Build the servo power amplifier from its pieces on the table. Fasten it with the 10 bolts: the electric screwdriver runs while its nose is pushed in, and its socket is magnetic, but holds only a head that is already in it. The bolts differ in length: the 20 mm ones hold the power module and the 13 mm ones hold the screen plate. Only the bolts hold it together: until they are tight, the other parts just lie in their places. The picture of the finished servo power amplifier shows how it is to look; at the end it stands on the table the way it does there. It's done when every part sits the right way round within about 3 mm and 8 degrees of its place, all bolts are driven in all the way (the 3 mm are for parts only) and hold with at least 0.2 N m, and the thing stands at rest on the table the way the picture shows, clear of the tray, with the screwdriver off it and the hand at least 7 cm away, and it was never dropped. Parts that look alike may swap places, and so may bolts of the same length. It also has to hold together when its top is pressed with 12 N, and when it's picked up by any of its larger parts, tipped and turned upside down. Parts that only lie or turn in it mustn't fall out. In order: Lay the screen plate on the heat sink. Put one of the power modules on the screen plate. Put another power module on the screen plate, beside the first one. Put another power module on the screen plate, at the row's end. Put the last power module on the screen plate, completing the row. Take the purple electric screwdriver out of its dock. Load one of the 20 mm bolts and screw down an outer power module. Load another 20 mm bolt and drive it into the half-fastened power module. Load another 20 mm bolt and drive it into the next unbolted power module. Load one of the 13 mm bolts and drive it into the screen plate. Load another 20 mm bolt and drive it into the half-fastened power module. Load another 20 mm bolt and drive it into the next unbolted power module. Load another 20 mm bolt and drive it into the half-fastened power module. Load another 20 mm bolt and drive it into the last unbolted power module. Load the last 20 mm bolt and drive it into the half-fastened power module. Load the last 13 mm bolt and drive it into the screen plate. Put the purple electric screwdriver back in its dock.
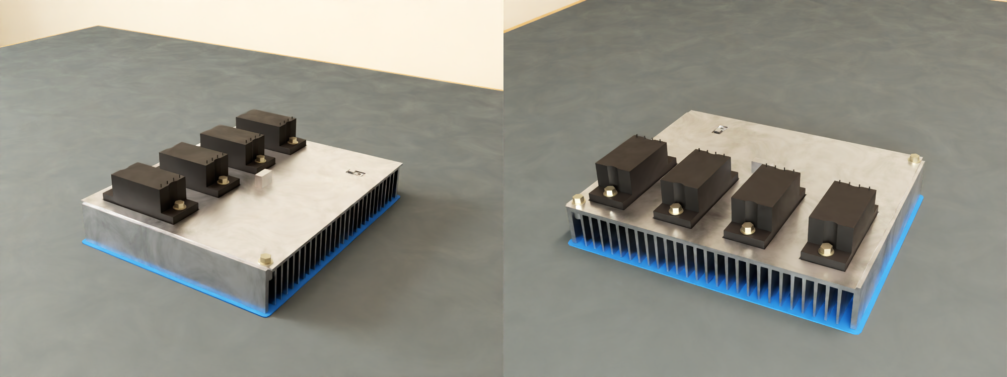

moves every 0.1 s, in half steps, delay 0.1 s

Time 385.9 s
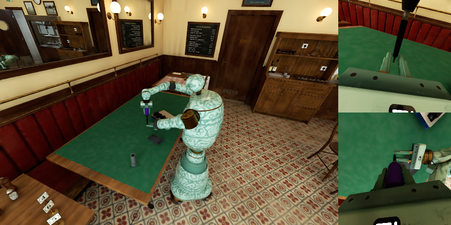C531 R447690552500600501599499516037e508626590 L445724552401510511512501599020e481677490

L507502498
L513502498
L521502498
L528506496501500499500
R506496505 L535508495504500496500
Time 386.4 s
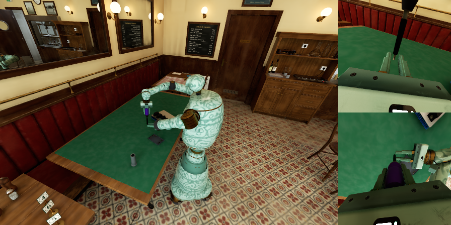C531 R447690552500600501599499516037e508626590 L448725552401510511511501599020e482678490

R513498515 L537506493507498490500
R522496529 L534504491512496478495
R534492546 L526504487517494467500
R544490561 L524506484520492458500
R552490576 L519506482523490453500
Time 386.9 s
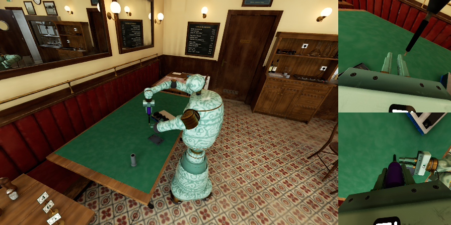C531 R453690560500600501599500516037e512625598 L457727549405529510507488599015e482681485

R558492582 L518508484524486451500e475490465
R562492580 L518510484523484450500
R562494580 L521508484520482450500
R560492582 L522508482518478451500
R555496579500500497500 L522510482517476450500
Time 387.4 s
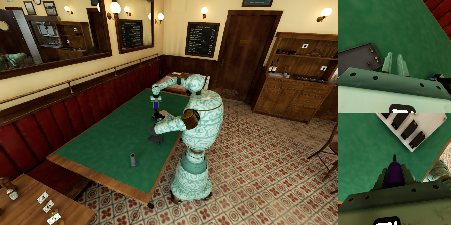C531 R469689582500600500599500516037e527622619 L462730544427568508482470594015e476680475

R547506575 L522510482514476450500
R537516563 L522508482513474452500
R527524545 L522508482510472452500
R516528526 L522510480507470452500
R509528511 L522512480504470452500
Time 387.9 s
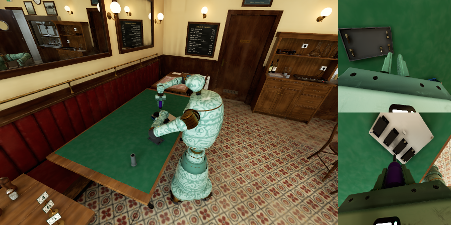C531 R479693598501600500599499516037e542623630 L468733540464593504446476581015e474681467

R503522503 L521514481502472455500
R501514499 L517516488500476462500
L513520493499482472500
R501500499 L510522495500488483500
L506520497500494492500
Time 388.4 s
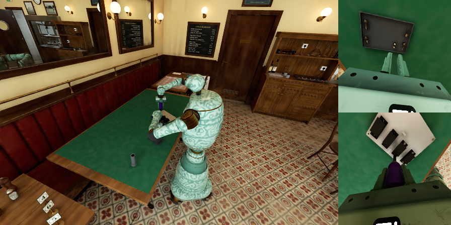C531 R479698599501600500599499516037e542626631 L473738536498600500425498566015e474682464

L503514500
L501508499
L501504499500500500500
L500500500
hold
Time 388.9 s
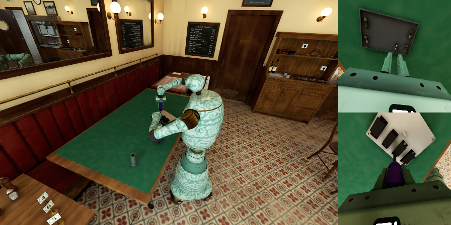C531 R479698599501600500599499516037e542626631 L473741536500600500424500564015e475684464

hold
hold
hold
hold
hold
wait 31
